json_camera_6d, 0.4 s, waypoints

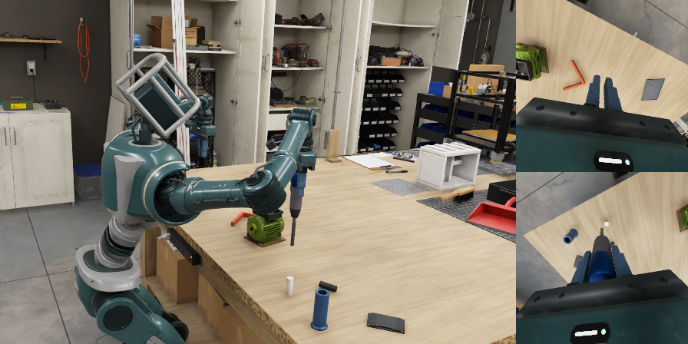R 112 52 1452, -6 96 28, -32 -28 90, 35. L -222 -74 2033, -6 96 28, -63 -26 73, 9. Base. Camera 795, 6 -96 -28
{"right": {"position": [0.112, 0.052, 1.452], "rotation": [-0.945, 0.041, -0.325, -0.323, -0.283, 0.903], "gripper": 0.035}, "left": {"position": [-0.222, -0.074, 2.033], "rotation": [-0.776, 0.134, -0.616, -0.628, -0.259, 0.734], "gripper": 0.009}, "base": [0.000, 0.000, 0.000]}

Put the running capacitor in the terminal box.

{"right": {"position": [0.112, 0.051, 1.452], "rotation": [-0.945, 0.041, -0.325, -0.323, -0.283, 0.903], "gripper": 0.000}, "left": {"position": [-0.223, -0.074, 2.034], "rotation": [-0.776, 0.134, -0.616, -0.628, -0.259, 0.734], "gripper": 0.010}, "base": [0.000, -0.069, 0.000]}
